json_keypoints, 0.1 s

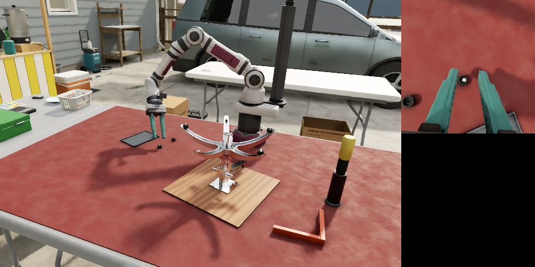R 240 -333 55, 51 39 -77, 74 -65 16, 29. Camera 1217 218 557, -86 -32 -40, -36 93 3
{"arm": {"points": [178.4, -379.3, 147.1, 221.4, -316.6, 51.0, 257.7, -348.5, 59.0]}}

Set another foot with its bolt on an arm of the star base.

{"arm": {"points": [192.0, -369.1, 157.7, 220.8, -317.5, 50.4, 259.4, -346.8, 57.8]}}
